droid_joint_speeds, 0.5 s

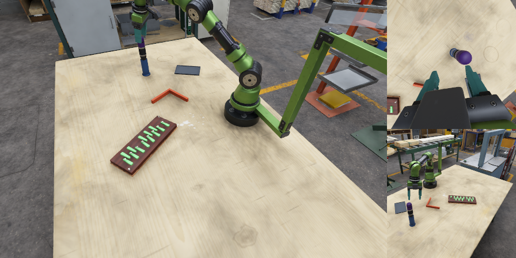R joints 40 41 -31 54 -8 90 -56, 322 -479 1001, 9 -22 -97, -58 -80 13, 62. Camera 520 583 1430, -29 -63 -72, -91 41 1

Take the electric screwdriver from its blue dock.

[0.33, 0.31, 0.16, -0.58, -0.04, 0.28, -0.63, 0.34]
